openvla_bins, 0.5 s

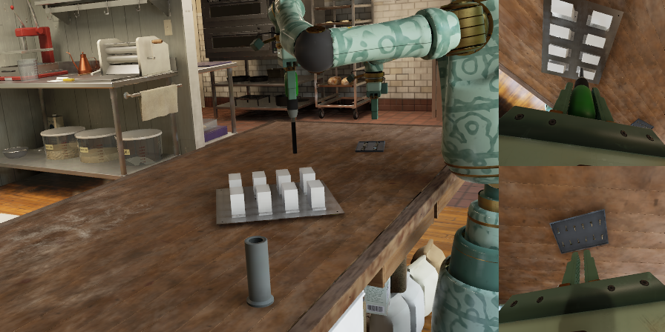R 443 -179 2015, 7 97 25, 27 -26 93, 9. L 108 -188 1483, 7 97 24, -6 -24 97, 34. Base. Camera 476, -7 -97 -25

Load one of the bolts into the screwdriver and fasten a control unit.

114 161 132 128 130 127 23 128 128 128 128 128 128 2 128 128 128
